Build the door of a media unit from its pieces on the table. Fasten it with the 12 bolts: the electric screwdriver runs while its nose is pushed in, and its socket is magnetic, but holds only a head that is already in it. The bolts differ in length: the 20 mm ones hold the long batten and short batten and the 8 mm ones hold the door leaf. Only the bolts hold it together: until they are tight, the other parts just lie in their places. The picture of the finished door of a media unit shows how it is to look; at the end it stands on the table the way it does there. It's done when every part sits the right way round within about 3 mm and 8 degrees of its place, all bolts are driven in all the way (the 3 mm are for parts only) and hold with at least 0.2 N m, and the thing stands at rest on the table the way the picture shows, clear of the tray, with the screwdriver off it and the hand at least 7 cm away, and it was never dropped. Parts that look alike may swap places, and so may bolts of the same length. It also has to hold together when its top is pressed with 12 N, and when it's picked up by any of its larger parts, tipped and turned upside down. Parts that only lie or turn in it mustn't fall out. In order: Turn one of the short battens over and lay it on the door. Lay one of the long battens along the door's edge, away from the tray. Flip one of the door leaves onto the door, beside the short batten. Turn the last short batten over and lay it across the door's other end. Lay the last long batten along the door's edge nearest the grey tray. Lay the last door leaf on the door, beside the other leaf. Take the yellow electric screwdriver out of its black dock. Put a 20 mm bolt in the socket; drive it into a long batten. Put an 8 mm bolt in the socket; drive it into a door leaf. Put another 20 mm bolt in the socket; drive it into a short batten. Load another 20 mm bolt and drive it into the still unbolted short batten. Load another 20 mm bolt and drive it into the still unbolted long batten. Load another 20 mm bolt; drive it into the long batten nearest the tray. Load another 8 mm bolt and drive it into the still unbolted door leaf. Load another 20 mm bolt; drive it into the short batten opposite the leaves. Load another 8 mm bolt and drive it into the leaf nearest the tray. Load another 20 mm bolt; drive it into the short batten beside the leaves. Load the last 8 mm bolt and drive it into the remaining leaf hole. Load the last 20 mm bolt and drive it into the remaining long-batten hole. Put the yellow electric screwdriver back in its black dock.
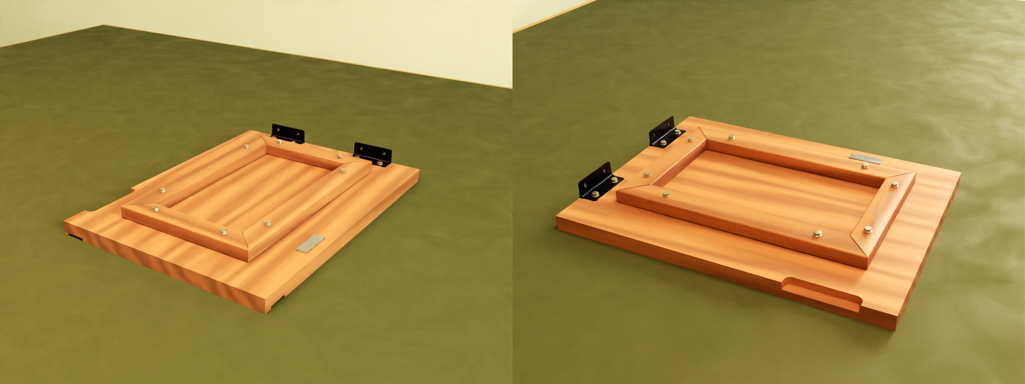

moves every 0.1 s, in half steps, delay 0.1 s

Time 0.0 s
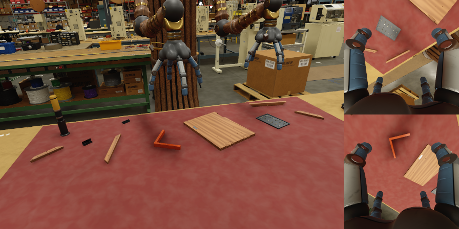C526 R505575468500600500596500528196t500390679i609500679m500609679r391500679e463521563 L624573535500600500404500472195t500610679i610500679m500390679r390500679e586535627

R500498502 L500498502
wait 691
B500499500
B500491497
B500479493
B500467489
B501457486
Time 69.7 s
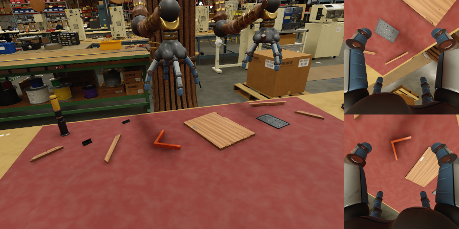C526 R498574467499600500596501527196t500390679i609500679m500609679r391500679e458521562 L619573532499600500404499473195t500610679i610500679m500390679r390500679e582535625

B501449483
B500445482
B500444481
B500446482
B500452484
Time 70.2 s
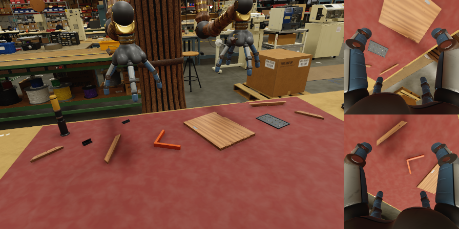C526 R455575460500600500598500520196t500390679i609500679m500609679r391500679e426521558 L580573517500600500402500480195t500610679i610500679m500390679r390500679e554535613

B500461487
B500471490
B500482494
hold
hold
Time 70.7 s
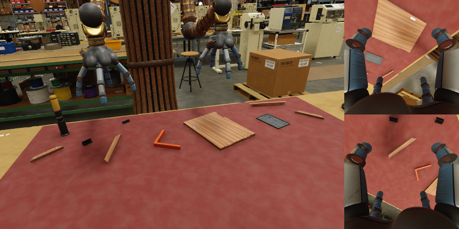C526 R432575458501600500599499517196t500390679i609500679m500609679r391500679e403521557 L559573510500600500401501483195t500610679i610500679m500390679r390500679e533535606

L504500503
hold
hold
hold
hold
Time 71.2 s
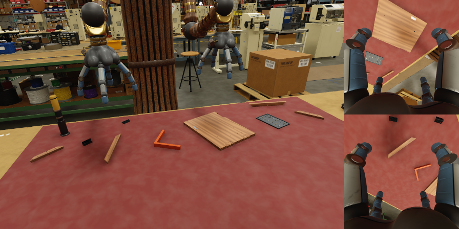C526 R433574458500600500599500517196t500390679i609500679m500609679r391500679e403521557 L560573510500600500401500483195t500610679i610500679m500390679r390500679e533535606

hold
hold
hold
hold
hold
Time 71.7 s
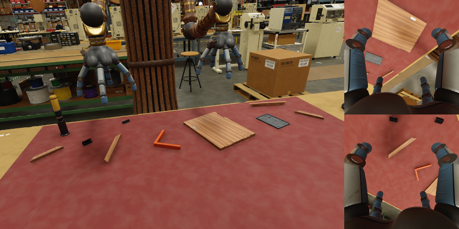C526 R433575458500600500599500517196t500390679i609500679m500609679r391500679e403521557 L560573510500600500401500483195t500610679i610500679m500390679r390500679e533535606

hold
hold
L498496500
L498494496498500500500
L497492492
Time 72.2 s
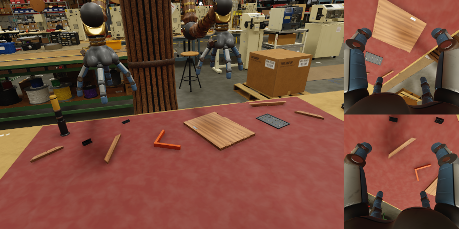C526 R433575458500600500599500517196t500390679i609500679m500609679r391500679e403521557 L559573510500600500401500483195t500610679i610500679m500390679r390500679e533535606

L497490490498500500500e511496489
L495488489496500500500
L496488486496500500500e515496490
L494486485496502500500
L496484484494500501500e521494487
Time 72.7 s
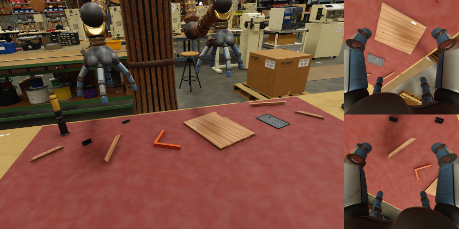C526 R433575458500600500599500517196t500390679i609500679m500609679r391500679e403521557 L558570506500600498401499483195t500610679i610500679m500390679r390500679e535534604

L494482483494500501500
L496482484496500500500e525492487
L494484485496502500500e529490488
L498486486496502500500e529492490
L496486486496500500500e529492490
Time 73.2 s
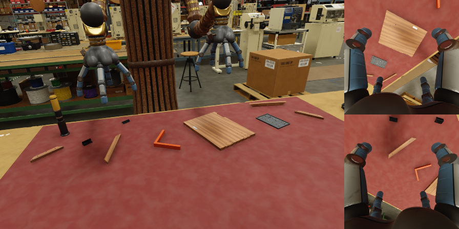C526 R433575458500600500599500517196t500390679i609500679m500609679r391500679e403521557 L557566500500600493401499484195t500610679i610500679m500390679r390500679e542532602

L497486490496500500500e531492492
L499488494e532492494
L502492496e534492494
Le536490496
L500500504e536490500
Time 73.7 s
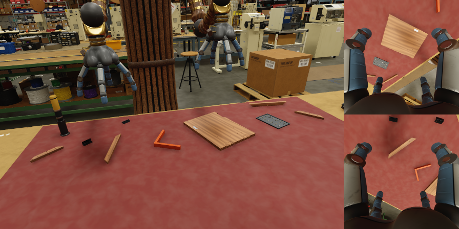C526 R433575458500600500599500517196t500390679i609500679m500609679r391500679e403521557 L557564498500600491401499484195t500610679i610500679m500390679r390500679e548531601

L503502506e534492502
L503504510e535492504
L502506514502500500500e535492504
L504510516504500500500e535490504
L504512518504500502500e533490506
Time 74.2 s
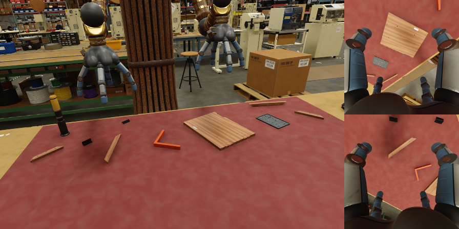C526 R433575458500600500599500517196t500390679i609500679m500609679r391500679e403521557 L557565500501600492401499484195t500610679i610500679m500390679r390500679e556530604

L505514522504500502500e531490508
L503514522504500502500e529492507
L503514522504500500500e529492505
L503514522506500499500e527492505
L503514522e523492503
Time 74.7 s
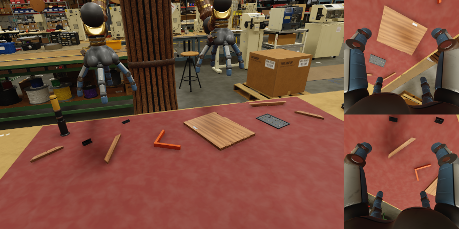C526 R433575458500600500599500517196t500390679i609500679m500609679r391500679e403521557 L559569505501600496401500484195t500610679i610500679m500390679r390500679e564528608

L502512520504498502500e519494504
L502510518504498502500e516494502
L502508514
L501504510502500500500e512494499
L499502508
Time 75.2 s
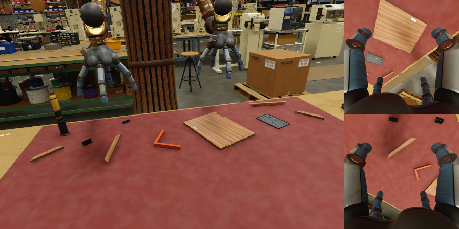C526 R433574458500600500599500517196t500390679i609500679m500609679r391500679e403521557 L559573509500600500401500483195t500610679i610500679m500390679r390500679e567528611

hold
hold
hold
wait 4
Re487492490
Re474490485
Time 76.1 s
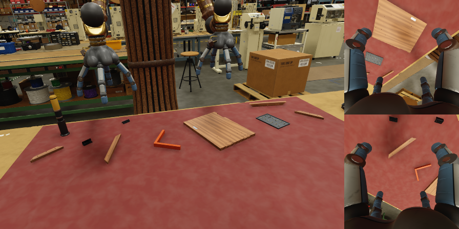C526 R433575458500600500599500517196t500390679i609500679m500609679r391500679e403521557 L559573509500600500401500483195t500610679i610500679m500390679r390500679e568528611

Re470488484
Re470486484
Re470484484
Re472484483
Re472484483
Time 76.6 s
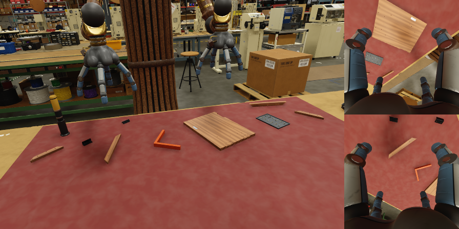C526 R433575458499600500599501517196t500390679i609500679m500609679r391500679e395519554 L559573509500600500401500483195t500610679i610500679m500390679r390500679e568528611

Re474484483
hold
hold
hold
hold
hold
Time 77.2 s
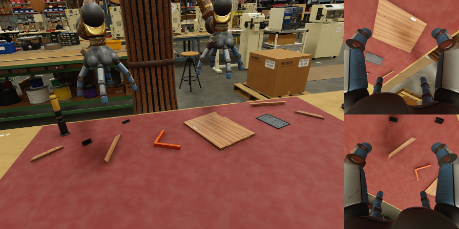C526 R433575458500600500599500517196t500390679i609500679m500609679r391500679e390517553 L559573509500600500401500483195t500610679i610500679m500390679r390500679e568528611

hold
hold
R498498502
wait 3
Re497506490 Le511506489
hold
Re499512488 Le511512489
R500496502e501512488 L500496502e508514487
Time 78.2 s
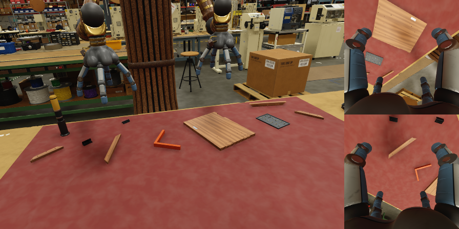C526 R433574458500600500599500517196t500390679i609500679m500609679r391500679e389519552 L559573509500600500401500483195t500610679i610500679m500390679r390500679e569530610

Re501516488 Le508518487
Re501514488 Le510514487
Re499516488 Le512516484
Re498518486 Le512518484
R498496502e500520486 Le512520482
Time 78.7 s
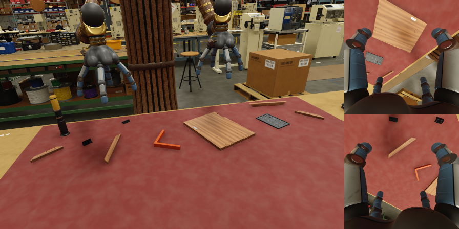C526 R433574458500600500599500517196t500390679i609500679m500609679r391500679e389524551 L560573510500600500401500483195t500610679i610500679m500390679r390500679e570534609

Re500522484 L498496502e526516481
Re498524484 Le546506482
Re500524484 L500498502e556500481
Re500524482 Le554500481
Re500526482 Le552500480
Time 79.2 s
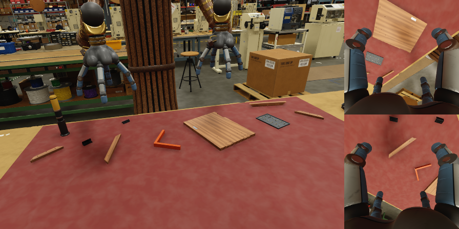C526 R433574458500600500599500517196t500390679i609500679m500609679r391500679e388531549 L559573509501600500401501483195t500610679i610500679m500390679r390500679e579538606

Re500526480 Le550500478
Re497524478 Le546500478
Re483518474 Le544500477
Re468508470 Le542500477
Re460502467 Le538502477
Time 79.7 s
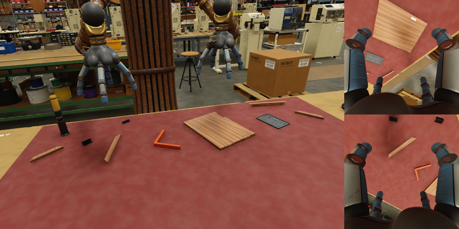C526 R433574458500600500599500517196t500390679i609500679m500609679r391500679e386539545 L559573510501600500401501483195t500610679i610500679m500390679r390500679e592539602

Re462500466 Le536502478
Re466500468 Le533502476
Re468500468 Le531502476
Re470500469 Le529504476
Re474502471 Le527504477
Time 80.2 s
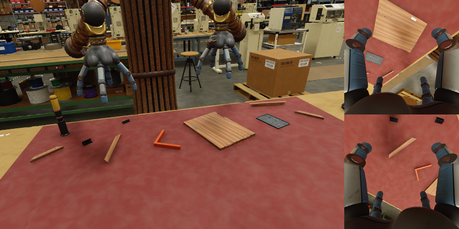C526 R433574458499600500599501517196t500390679i609500679m500609679r391500679e376541537 L560573509501600500401501483195t500610679i610500679m500390679r390500679e602540597

Re479502472 Le525504477
Re481502474 Le524504479
Re483502474 Le522504479
Re485502476 Le520504479
Re485502478 Le518504480
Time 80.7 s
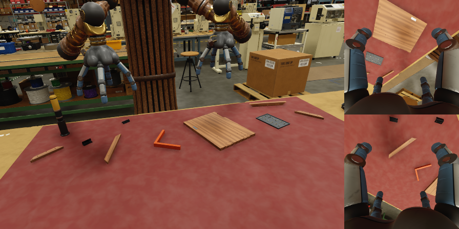C526 R433574458500600500599500517196t500390679i609500679m500609679r391500679e369542531 L559573510501600500401501483195t500610679i610500679m500390679r390500679e608542593

Re487502479 Le516504482
R498500502e490502481 Le514504484
L498500504
Re494502485 Le510502485
Re492502483 Le512502482
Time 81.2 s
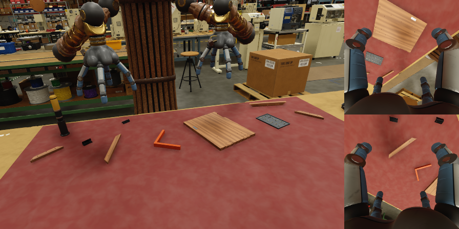C526 R433574458500600500599500517196t500390679i609500679m500609679r391500679e364543527 L559573510500600500401500483195t500610679i610500679m500390679r390500679e613543589

Re494506483 Le512506482
hold
Re499500488 Le507502487
hold
Re497504488 Le505506487
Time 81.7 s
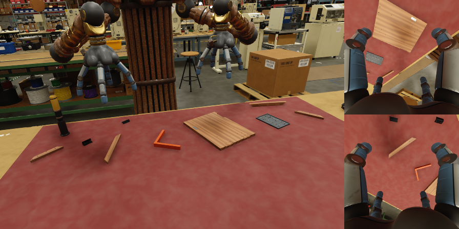C526 R433574458500600500599500517196t500390679i609500679m500609679r391500679e363543524 L560573510501600500401501483195t500610679i610500679m500390679r390500679e616543587

hold
hold
Re501500490 Le505500489
L500502502
R498500502
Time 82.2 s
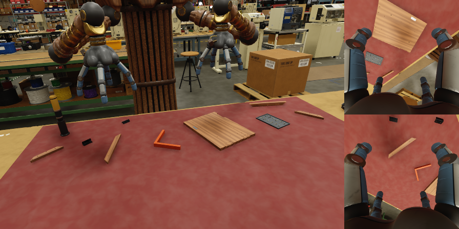C526 R433574458500600500599500517196t500390679i609500679m500609679r391500679e362544523 L559573510500600500401500483195t500610679i610500679m500390679r390500679e617544586

hold
hold
hold
R500500502
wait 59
Ri504500499r496500499
Ri514500494r486500494
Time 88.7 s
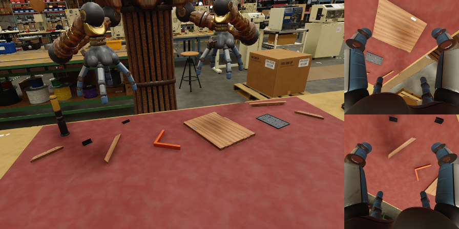C526 R433574458500600500599500517196t500390679i610500679m500609679r390500679e361544523 L560573510500600500401500483195t500610679i610500679m500390679r390500679e617544586

Ri521500489r479500489
Ri524500486r476500486
Ri518500489r482500489
Ri513500491r487500491
Ri509500493r491500493
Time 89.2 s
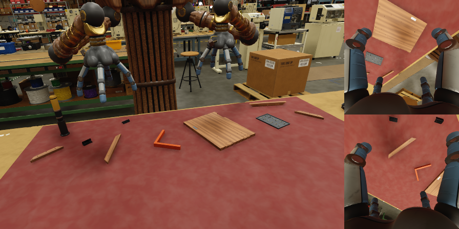C526 R433574458500600500599500517196t500390679i637500664m500609679r363500664e361544523 L560573510500600500401500483195t500610679i610500679m500390679r390500679e617544586

Ri507500494r493500494
Ri505500496r495500496
hold
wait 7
R496500502t500504500m500497500 L500498504
R488506501500504500500t500509500m500491500e492496501 L511500507e507490505
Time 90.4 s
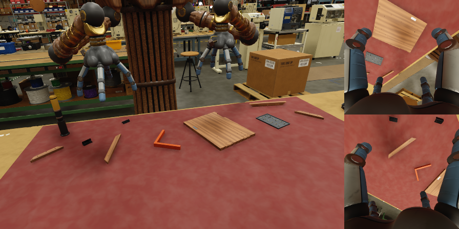C526 R433574458500600500599500517196t500390679i646500657m500609679r354500657e361544523 L560573510500600500401500483195t500610679i610500679m500390679r390500679e617544586

R476514499500506500500t500512500m500488500e479490507 L523500509e520476518
R460522499500510500500t500510500m500489500e461480513 L542500513e534454534
R443532499500516500500t500507500m500489500e444470521 L559502519e544436551
R427540499500520500500t500505500m500489500e433460526 L575500523e550418564
R417546496500522498500t500505500m500489500e429452531 L586500526e549404573
